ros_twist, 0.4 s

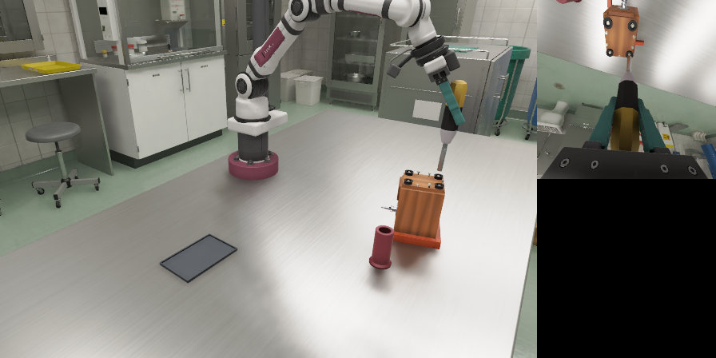R 602 -37 298, 50 14 -85, -27 96 0, 33. Camera 745 -935 530, -53 73 -43, 81 59 0

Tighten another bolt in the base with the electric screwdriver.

twist: {linear: {x: -0.044, y: -0.001, z: 0.028}, angular: {x: 0.00, y: 0.00, z: 0.00}}
gripper: {position: 0.001}
